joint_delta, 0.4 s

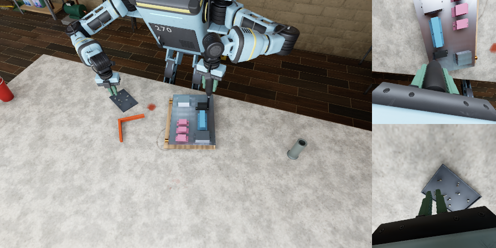R joints 91 46 -74 110 71 -93 -141, 467 -217 39, -1 0 -100, -38 93 0, 11. L joints 117 66 -79 125 -86 97 -128, 412 299 187, 1 0 -100, -12 -99 0, 37. Torso joints 382. Base. Camera 1094 458 857, -55 -23 -81, -34 94 -3

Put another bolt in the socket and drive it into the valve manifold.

L499500500507498500507490 B500500500
